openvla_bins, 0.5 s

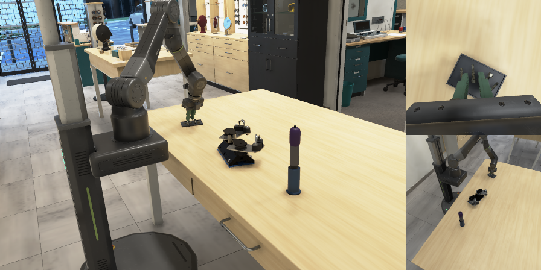R -69 -93 1925, -19 78 60, 76 -28 59, 19. Base. Camera 619, -7 -93 -35

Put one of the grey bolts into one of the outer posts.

130 139 130 128 126 128 45 128 128 128
